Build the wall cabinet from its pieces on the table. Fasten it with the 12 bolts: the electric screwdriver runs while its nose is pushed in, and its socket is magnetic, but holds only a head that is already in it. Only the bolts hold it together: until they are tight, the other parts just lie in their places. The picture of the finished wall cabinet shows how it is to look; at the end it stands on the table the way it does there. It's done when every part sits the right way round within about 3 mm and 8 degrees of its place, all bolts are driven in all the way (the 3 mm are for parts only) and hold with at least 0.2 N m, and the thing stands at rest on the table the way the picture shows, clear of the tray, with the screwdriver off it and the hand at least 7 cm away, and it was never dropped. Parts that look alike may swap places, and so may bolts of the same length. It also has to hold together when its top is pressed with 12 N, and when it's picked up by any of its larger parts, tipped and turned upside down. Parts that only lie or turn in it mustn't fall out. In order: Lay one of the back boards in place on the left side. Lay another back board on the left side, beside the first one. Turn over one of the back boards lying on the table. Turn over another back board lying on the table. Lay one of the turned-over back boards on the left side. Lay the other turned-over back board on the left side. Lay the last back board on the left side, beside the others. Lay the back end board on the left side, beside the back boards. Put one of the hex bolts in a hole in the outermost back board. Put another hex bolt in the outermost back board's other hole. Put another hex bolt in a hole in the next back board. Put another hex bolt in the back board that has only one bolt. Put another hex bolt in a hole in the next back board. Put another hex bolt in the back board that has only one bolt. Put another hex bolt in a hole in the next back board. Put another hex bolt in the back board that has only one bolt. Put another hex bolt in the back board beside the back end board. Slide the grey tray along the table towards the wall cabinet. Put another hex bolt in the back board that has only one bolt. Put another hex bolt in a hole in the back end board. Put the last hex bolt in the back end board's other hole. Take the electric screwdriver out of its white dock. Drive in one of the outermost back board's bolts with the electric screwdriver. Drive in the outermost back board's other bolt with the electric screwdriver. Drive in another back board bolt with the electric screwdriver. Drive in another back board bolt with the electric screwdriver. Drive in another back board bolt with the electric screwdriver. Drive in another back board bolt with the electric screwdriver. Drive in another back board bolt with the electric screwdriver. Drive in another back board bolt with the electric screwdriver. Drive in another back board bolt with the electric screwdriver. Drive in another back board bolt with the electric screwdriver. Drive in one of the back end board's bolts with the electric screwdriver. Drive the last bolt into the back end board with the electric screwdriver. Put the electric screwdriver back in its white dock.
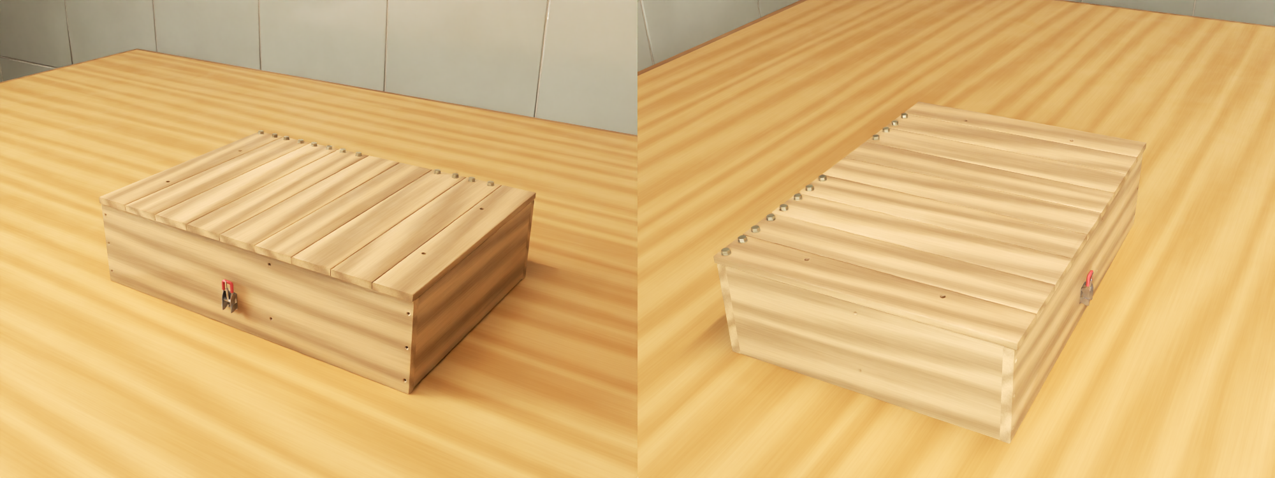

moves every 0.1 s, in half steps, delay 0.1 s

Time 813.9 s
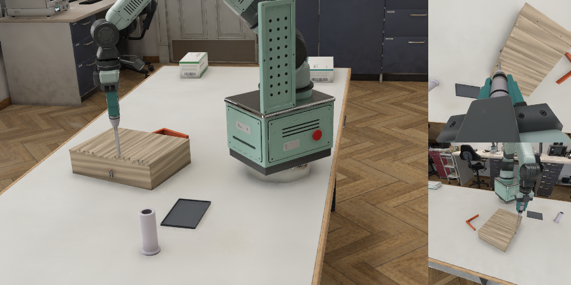C521 R420633666500600501491499600032e485527681

hold
hold
hold
hold
hold
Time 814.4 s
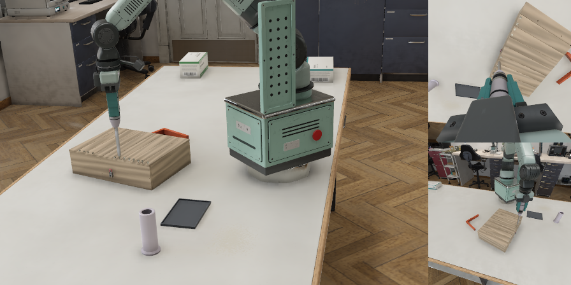C521 R420633665500600501491500600032e485527681

hold
hold
hold
hold
hold
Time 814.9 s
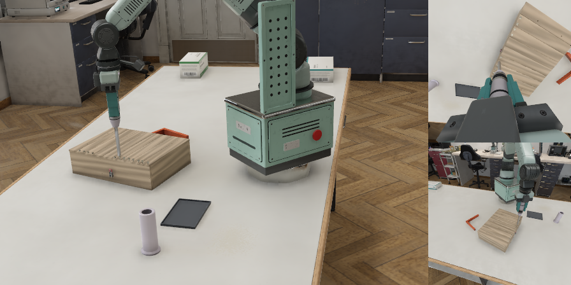C521 R420633665500600501491500600032e485527681

hold
hold
hold
hold
hold
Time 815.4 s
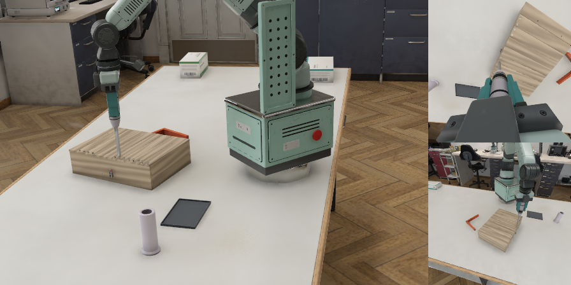C521 R420633665500600501491500600032e485527681

hold
hold
hold
R500500500
R500506500
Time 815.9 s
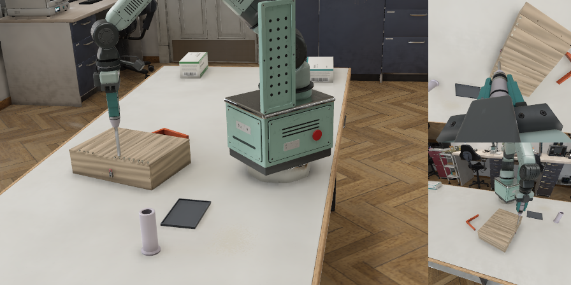C521 R420633665500600501491500600032e485527681

R500512500
R500514500
R502516500
hold
hold
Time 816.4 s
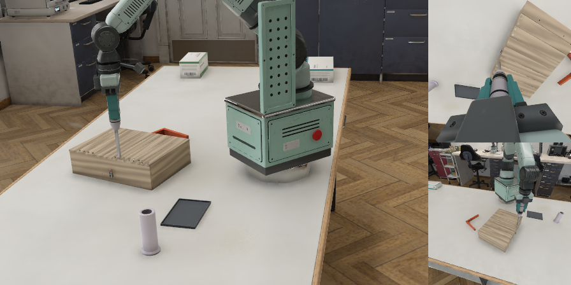C521 R420635665500600500491500600032e484528681

hold
hold
R500508500
hold
hold
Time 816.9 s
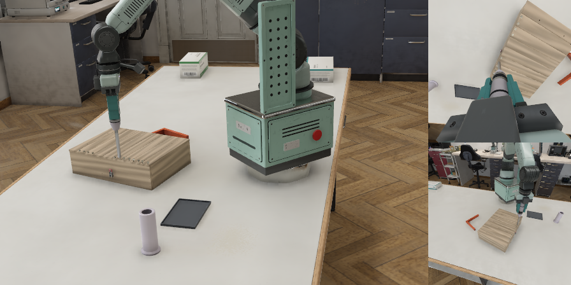C521 R420635665500600500491500600032e484528681

hold
hold
hold
hold
hold
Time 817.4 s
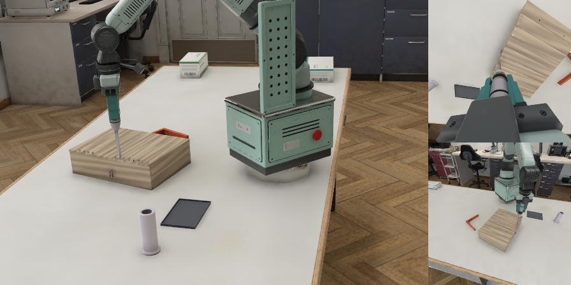C521 R420636665500600500491500600032e484528681

hold
R502508500
hold
R500508500
R500508500
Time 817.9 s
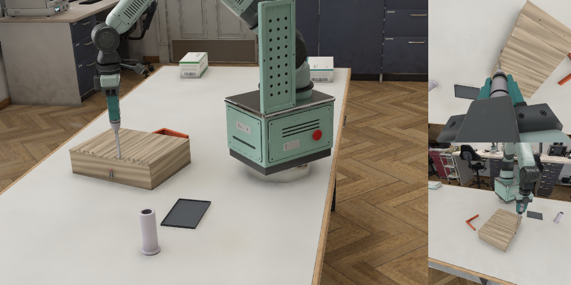C521 R420636665500600500491500600032e484528681

hold
R502510500
hold
hold
hold
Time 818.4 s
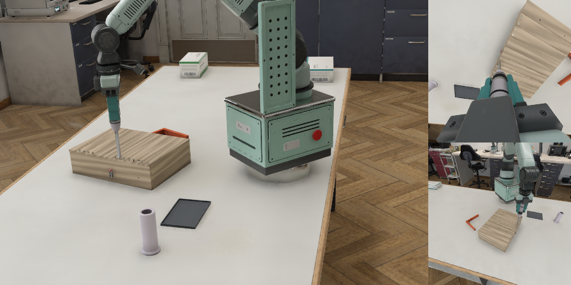C521 R420636665500600500491500600032e484528681

hold
hold
R500510500
hold
hold
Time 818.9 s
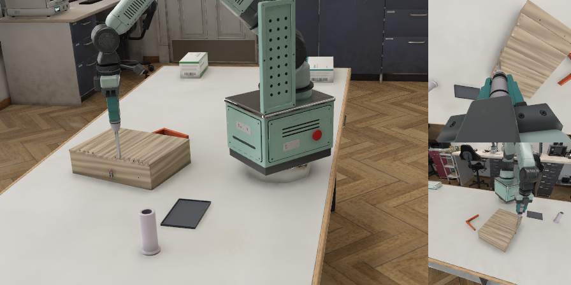C521 R420636665500600500491500600032e484528681

hold
hold
hold
R502510500
hold
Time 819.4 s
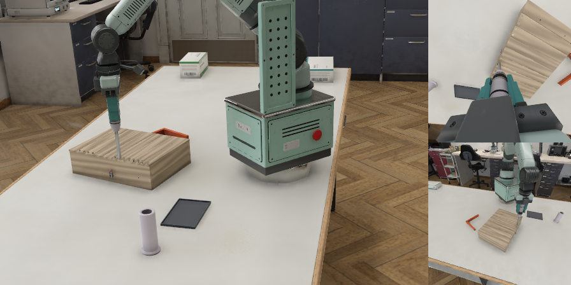C521 R420636665500600501491500600032e483528681

hold
hold
hold
hold
hold
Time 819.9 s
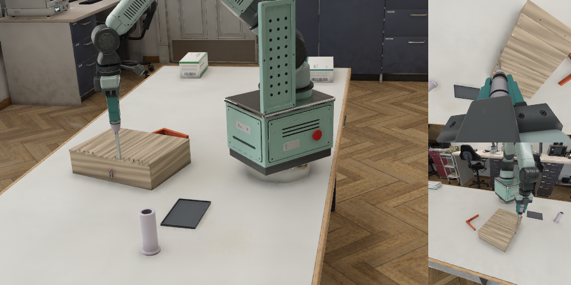C521 R420637665500600500491500600032e483528681

hold
hold
hold
hold
Re494506509
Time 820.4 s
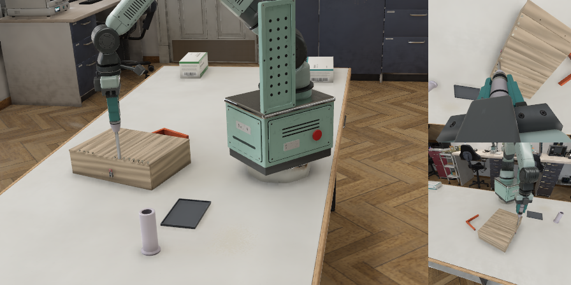C521 R420637665500600500491500600032e483528681

hold
hold
R500510500
hold
hold
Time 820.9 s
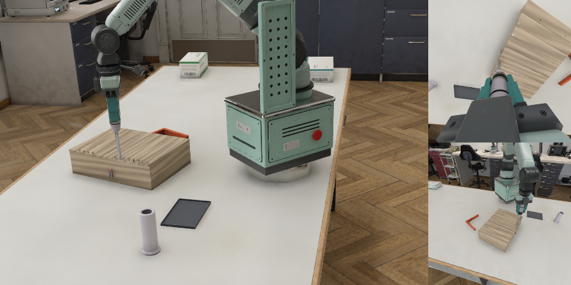C521 R420637665500600500490500600032e483529682

hold
hold
hold
hold
hold
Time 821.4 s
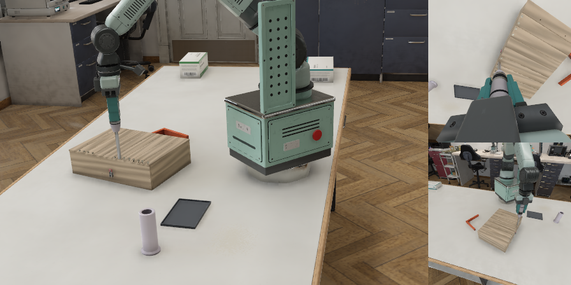C521 R420637665500600500491500600032e483529682

hold
hold
hold
hold
hold
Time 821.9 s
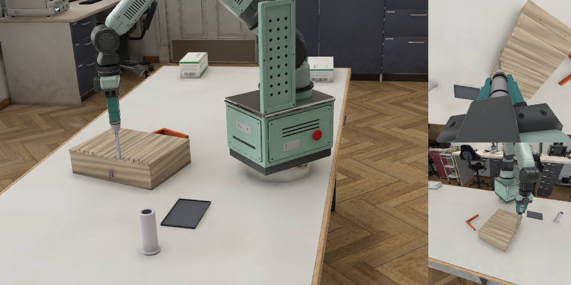C521 R420637665500600500491500600032e483529682

hold
hold
hold
hold
hold
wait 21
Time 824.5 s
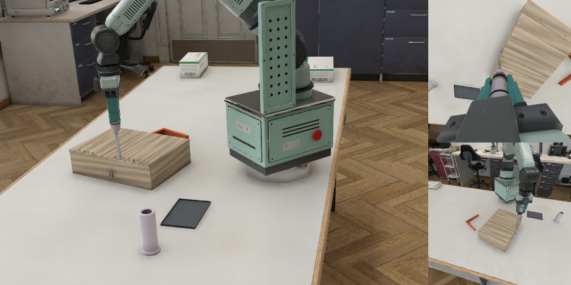C521 R420637665500600500491500600032e483529682

hold
hold
hold
hold
hold
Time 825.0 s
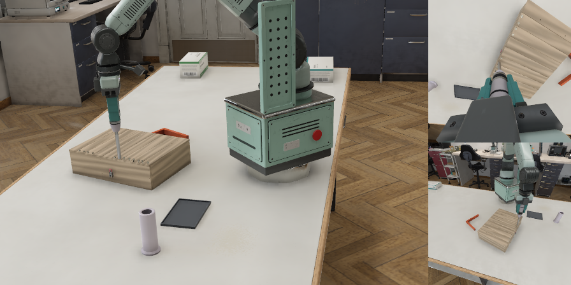C521 R420637665500600500491500600032e483529682

hold
hold
hold
hold
hold
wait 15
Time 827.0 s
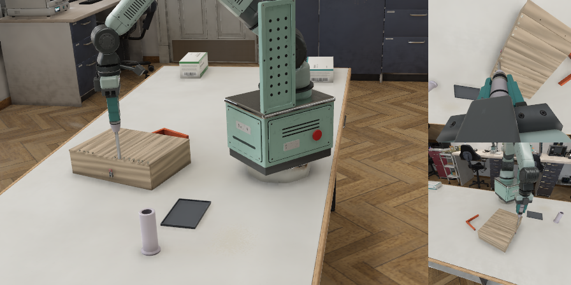C521 R420637665500600500491500600032e483529682

hold
hold
hold
hold
hold
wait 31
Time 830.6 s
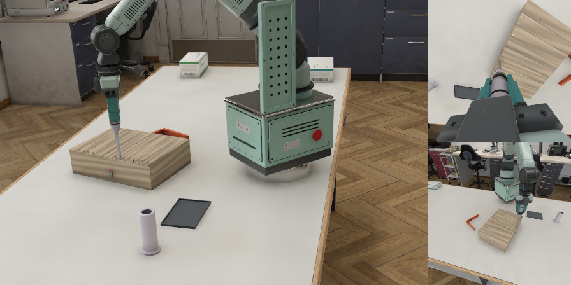C521 R420637665500600500491500600032e483529682

hold
hold
hold
hold
hold
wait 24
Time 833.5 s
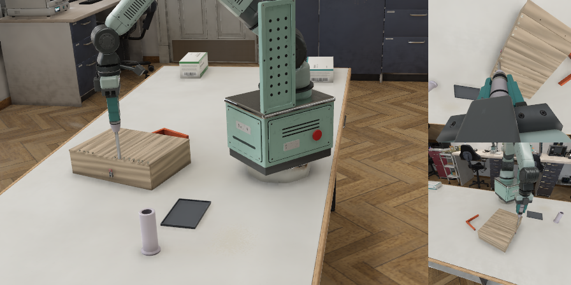C521 R420637665500600500491500600032e483529682

hold
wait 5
R504510501
R504504501
R502480500
R502460498
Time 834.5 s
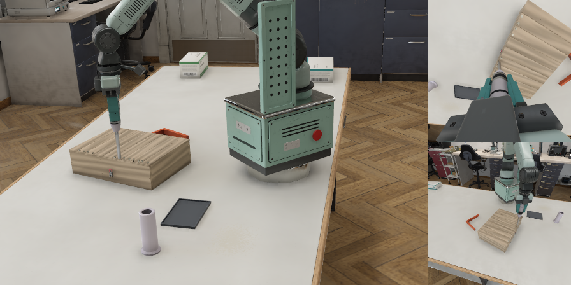C521 R421637665500600500491500600032e483528682

R512470490
R521492485
R518506489
R507506497
R502504500
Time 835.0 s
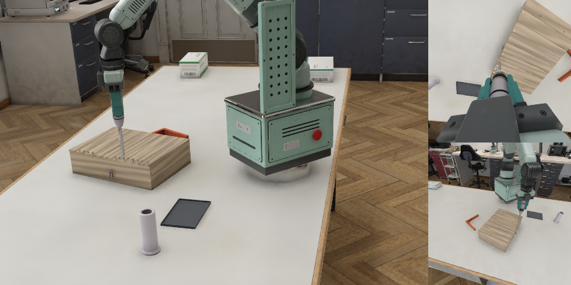C521 R424632663500600501491499600032e487525681

R500502500
hold
hold
hold
hold
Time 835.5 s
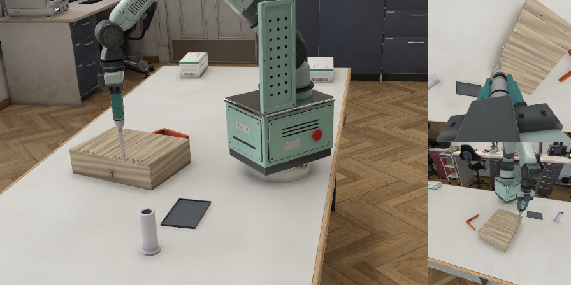C521 R424633663500600501491500600032e487525681

hold
hold
hold
hold
hold
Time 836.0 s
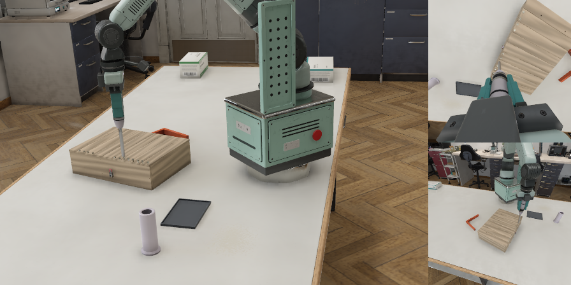C521 R424633663500600500491500600032e487525681

hold
hold
hold
hold
hold
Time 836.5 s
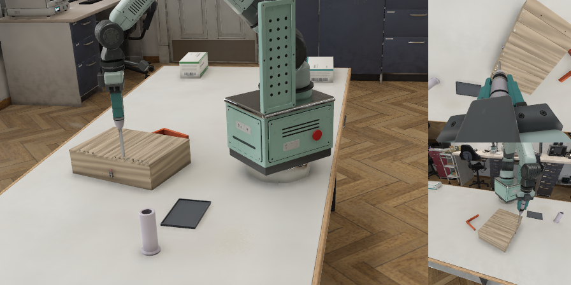C521 R424633663500600500491500600032e487525681

hold
R502500498
R502504498
R502510498
R500516500
R500518500
R500516500
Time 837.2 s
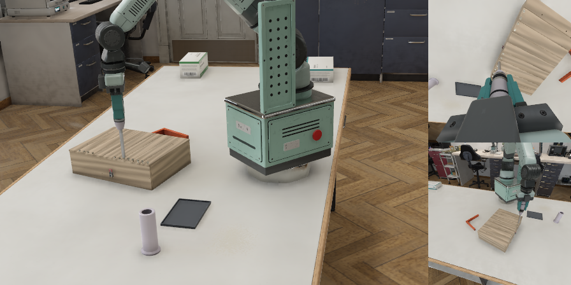C521 R424635663500600501491499600032e486526681

R502512500
R502510500
hold
hold
hold
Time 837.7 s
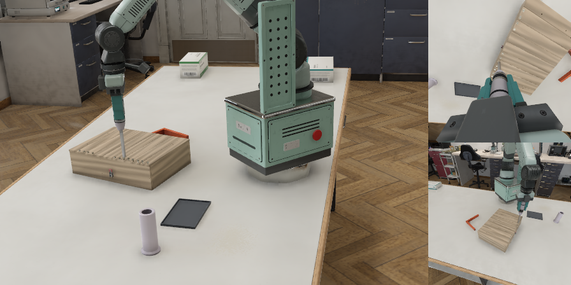C521 R424635663500600502491498600032e486526680

R502508498
hold
hold
hold
hold
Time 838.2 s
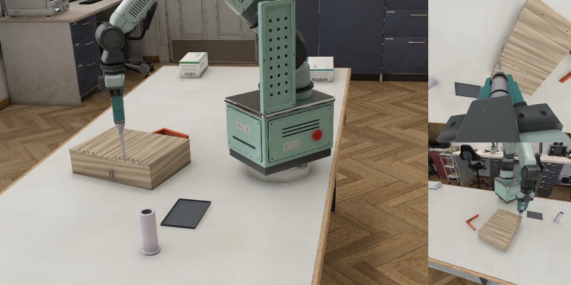C521 R424635663500600501491499600032e486526681

hold
hold
hold
hold
hold
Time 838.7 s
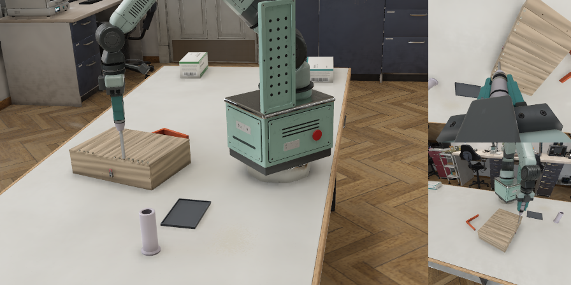C521 R424635663500600501491499600032e486526681

hold
hold
hold
hold
hold
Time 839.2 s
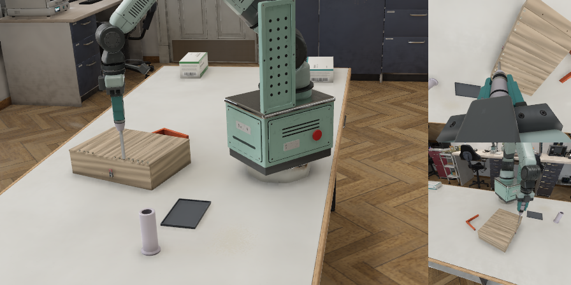C521 R424635663500600501491499600032e486526681

hold
hold
hold
hold
R500508500
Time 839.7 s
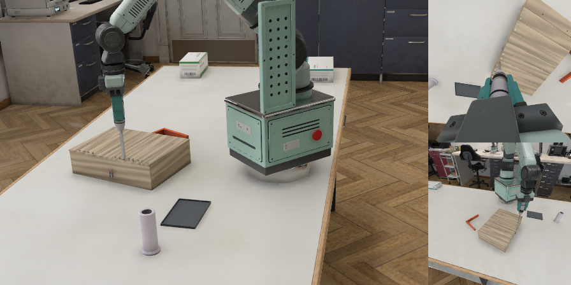C521 R424635663500600501491499600032e486526681

hold
R500508500
R502508500
R502510500
hold
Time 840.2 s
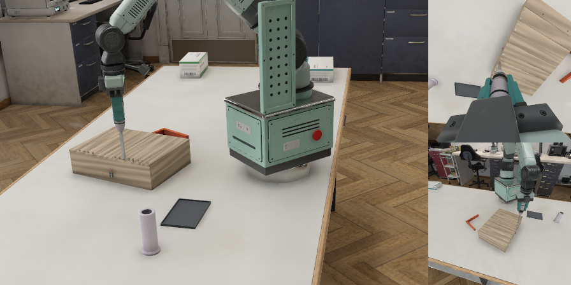C521 R424636663500600501490499600032e486526681

hold
hold
R500510500
hold
hold
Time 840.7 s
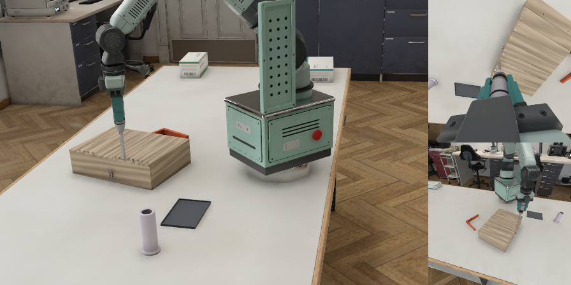C521 R424636663500600501491499600032e485527681

hold
hold
R502510500
hold
hold
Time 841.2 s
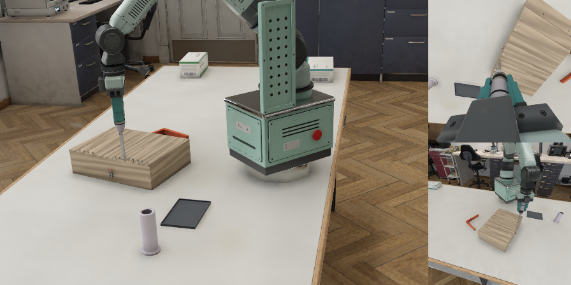C521 R424636663500600501491499600032e485527681

hold
R500510500
hold
hold
hold
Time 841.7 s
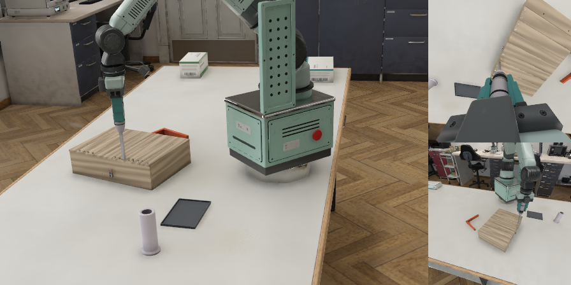C521 R424637663500600501491499600032e485527681

R502510500
hold
hold
hold
hold
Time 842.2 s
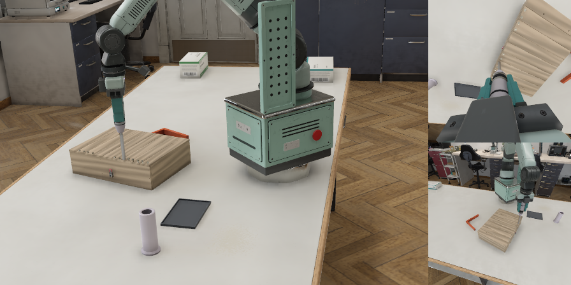C521 R424637663500600501491499600032e485527681

R500510500
hold
hold
R502510498
hold
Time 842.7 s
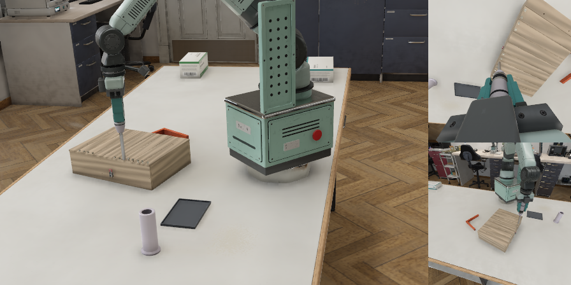C521 R424637663500600501490499600032e485527681

hold
hold
hold
hold
hold
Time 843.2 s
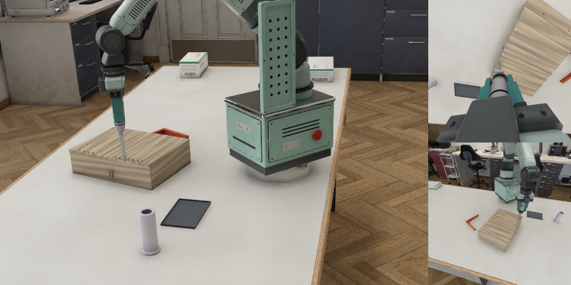C521 R424637663500600501490499600032e485527681

hold
hold
hold
hold
hold
hold
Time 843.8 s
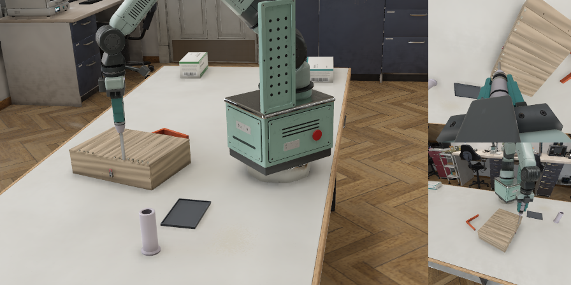C521 R424637663500600501490499600032e485527681

hold
hold
hold
hold
hold
R502510502
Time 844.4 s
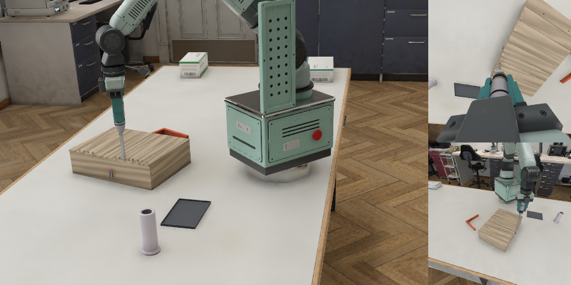C521 R424637663500600501491499600032e485527681

R502502502
R502478502
R506462499
R516472490
R523494485
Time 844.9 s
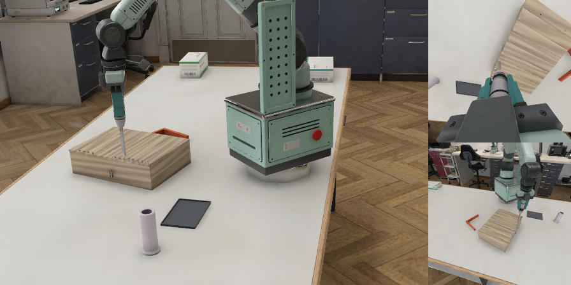C521 R425632663500600500491500600032e487525681

R516506488
R505508495
R500506498
hold
hold
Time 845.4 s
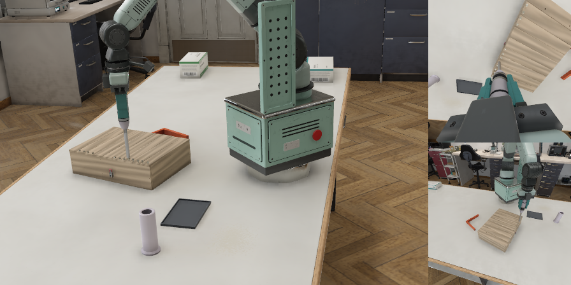C521 R428633661500600500491500600032e489524680

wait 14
R500500500
R502502500
R502508498
R502512498
R500516500
R500516500
R500510500
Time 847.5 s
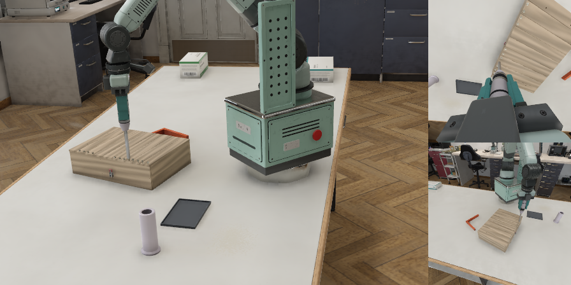C521 R428635661500600501491499600032e488524680

hold
hold
R500508500
R502508500
R502508500
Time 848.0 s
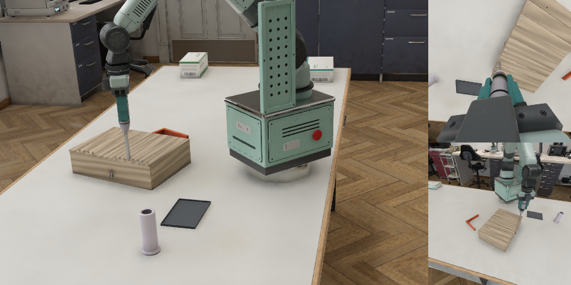C521 R428635661500600500491500600032e488524680

hold
R500508500
R500508500
hold
hold
